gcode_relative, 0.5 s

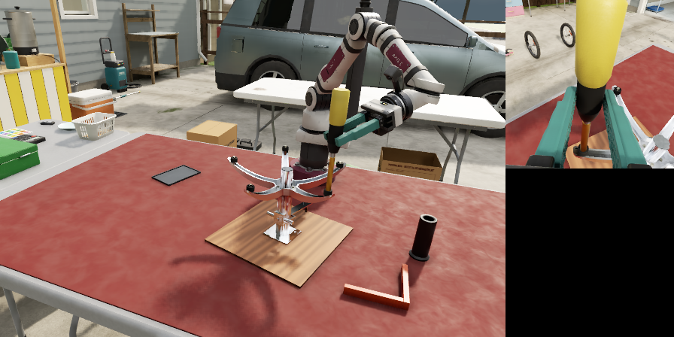R 496 129 323, 66 -67 -34, -71 -70 0, 29. Camera 1217 218 557, -86 -32 -40, -36 93 3

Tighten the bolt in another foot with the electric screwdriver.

G91 G1 X1.2 Y-3.6 Z23.7 A0.0 B0.0 C0.0 S0.0
